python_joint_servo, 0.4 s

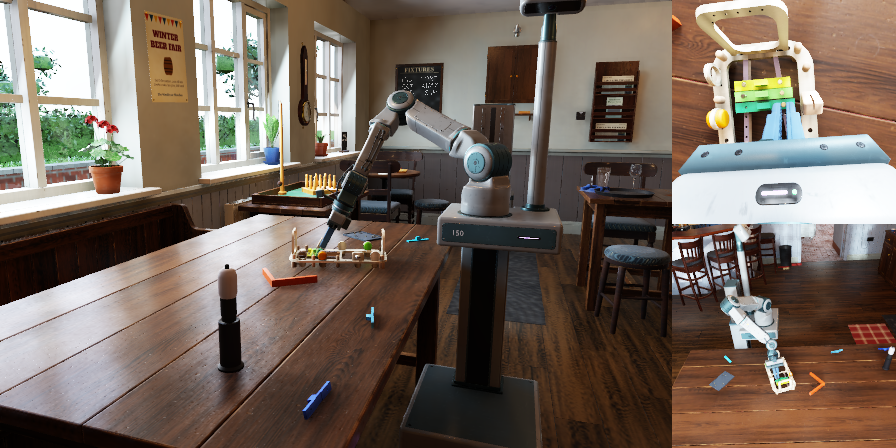R joints 122 60 53 123 -118 38 -90, 172 -496 56, 13 -43 -89, -96 -29 0, 6. Torso joints 539. Base. Camera 1695 92 444, -92 -33 -19, -34 94 0
arm.servo_j([2.126, 1.053, 0.926, 2.147, -2.068, 0.657, -1.576])
arm.gripper.move(0.006)
torso.move(0.539)
base.move(0.000, 0.000, 0.000)

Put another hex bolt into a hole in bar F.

arm.servo_j([2.124, 1.064, 0.920, 2.144, -2.083, 0.660, -1.568])
arm.gripper.move(0.004)
